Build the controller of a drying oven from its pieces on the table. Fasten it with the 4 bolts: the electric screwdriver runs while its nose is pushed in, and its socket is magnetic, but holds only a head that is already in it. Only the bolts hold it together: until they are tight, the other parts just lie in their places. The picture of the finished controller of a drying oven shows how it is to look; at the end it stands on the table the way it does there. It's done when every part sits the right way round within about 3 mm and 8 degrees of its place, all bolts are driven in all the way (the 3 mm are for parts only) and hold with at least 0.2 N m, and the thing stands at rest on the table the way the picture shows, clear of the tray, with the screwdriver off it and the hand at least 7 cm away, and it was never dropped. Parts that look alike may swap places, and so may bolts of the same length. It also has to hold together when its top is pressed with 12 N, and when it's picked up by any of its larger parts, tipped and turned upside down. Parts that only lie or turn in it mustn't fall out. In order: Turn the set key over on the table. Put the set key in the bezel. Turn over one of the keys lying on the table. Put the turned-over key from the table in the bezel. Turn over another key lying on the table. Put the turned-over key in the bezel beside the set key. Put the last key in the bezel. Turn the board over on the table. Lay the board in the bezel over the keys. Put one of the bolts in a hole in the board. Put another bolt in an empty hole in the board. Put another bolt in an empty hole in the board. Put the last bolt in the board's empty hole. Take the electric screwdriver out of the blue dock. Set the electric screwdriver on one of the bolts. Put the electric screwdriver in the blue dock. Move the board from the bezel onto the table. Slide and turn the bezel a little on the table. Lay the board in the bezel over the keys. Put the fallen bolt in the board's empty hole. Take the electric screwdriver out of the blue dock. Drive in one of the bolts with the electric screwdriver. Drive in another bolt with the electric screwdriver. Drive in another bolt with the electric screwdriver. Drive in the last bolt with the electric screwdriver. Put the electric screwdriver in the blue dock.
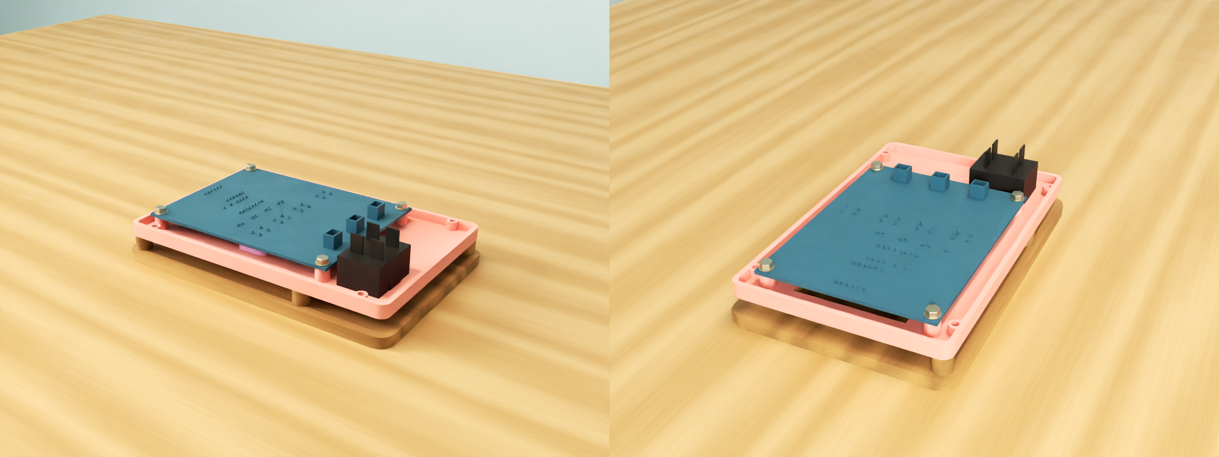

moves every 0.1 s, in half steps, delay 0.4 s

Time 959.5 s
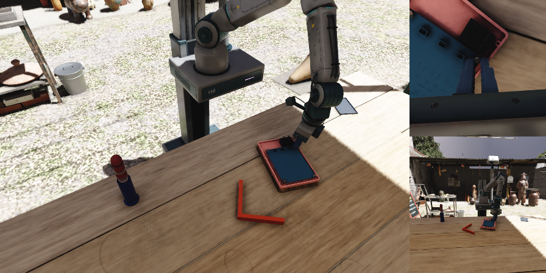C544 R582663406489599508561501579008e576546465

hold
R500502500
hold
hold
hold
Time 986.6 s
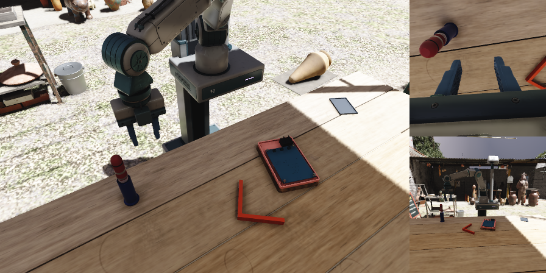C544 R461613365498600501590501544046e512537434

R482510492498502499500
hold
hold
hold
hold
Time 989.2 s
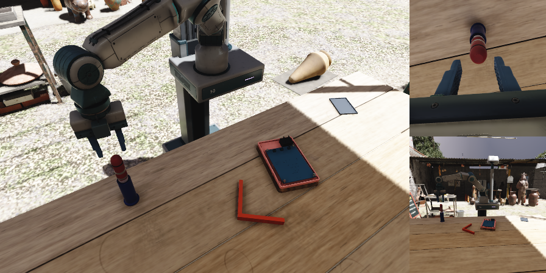C544 R443617359500600499593501537046e497547427

R501558503
R502560501
R501556498
R501548498
R500538500
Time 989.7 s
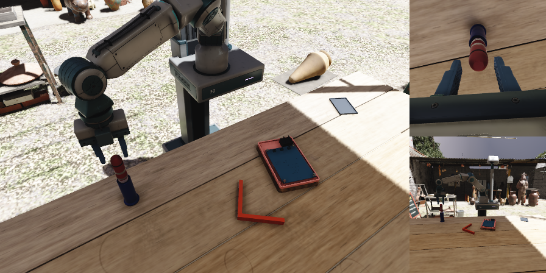C544 R443626359500600499593501537046e498550425

R500524500e508512491
R500514500
R501506498
hold
R500500500500500500460
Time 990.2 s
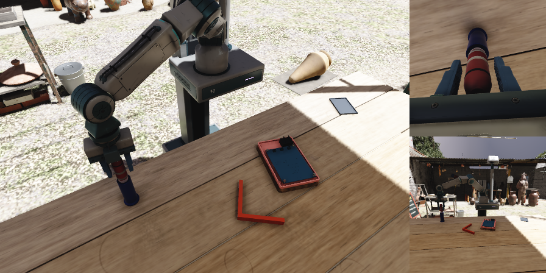C544 R443638359500600499593501537046e498554423

R500500500500500500460
R500500500500500500469
R502500501
hold
hold
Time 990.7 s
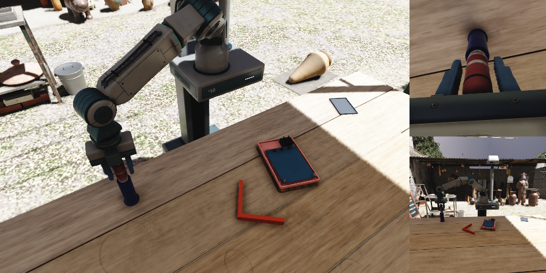C544 R443640359499600499593501537030e498556422

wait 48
R502498501
R502492501
R502484501
R500466500
R498448499
R497432498
R498422499
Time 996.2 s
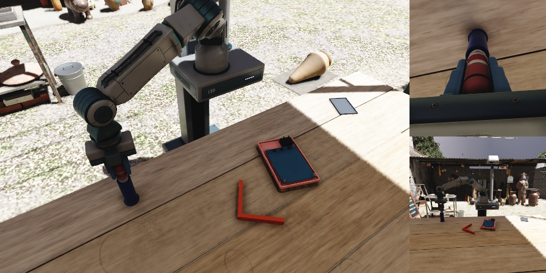C544 R443640359499600499593501537030e499555422

R498418499
R499420502
R507428504500498500500
R518438508500494500500
R540456514500486500500
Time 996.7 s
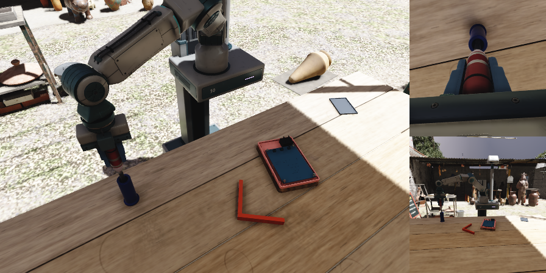C544 R443624359499600499593501537030e498550425

R559476522500478500500
R580492530500472500500
R592502537500468500500
R600510539500464500500
R600512539502464501500
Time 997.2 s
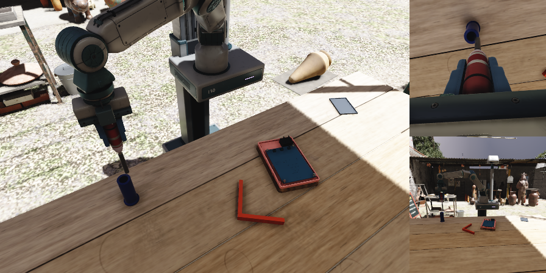C544 R448608361500600499590501544030e500542429

R601512538502464501500
R600512535501464498500
R598512534501464498500
R597510533501464498500
R597512536500464500500
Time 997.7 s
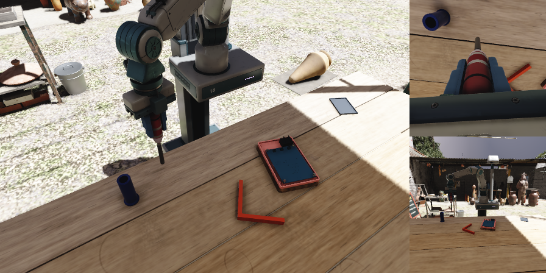C544 R476611372499600499569501572030e520527444

R595512539500466500500
R596512542500466500500
R598512538501464498500
R599514537501464498500
R596518537500464500500
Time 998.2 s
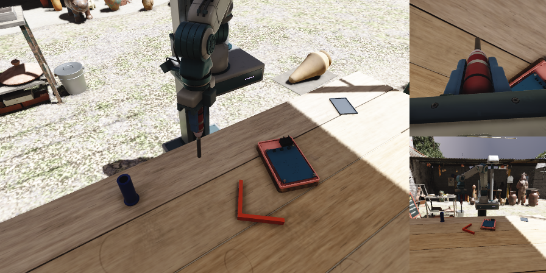C544 R502614381500600499542501591030e528519457

R596516537500464500500
R599512537500464500500
R597512536502466501500
R590514536500468500500e526502522
R574520531501472498500
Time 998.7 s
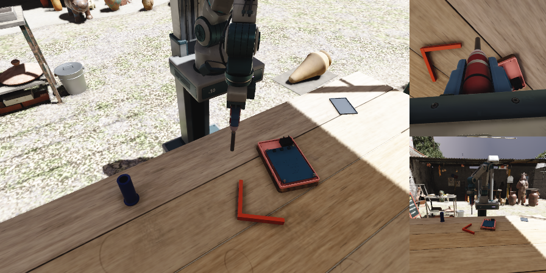C544 R528619391500600499510501600030e534515466

R556522523501478498500
R535526511501488498500
R518528506500494500500
R505524503
R501514503
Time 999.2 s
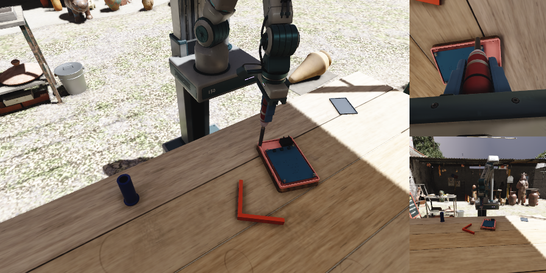C544 R549624400501600500482500598030e540515471

R500506500
R500500500
hold
hold
hold
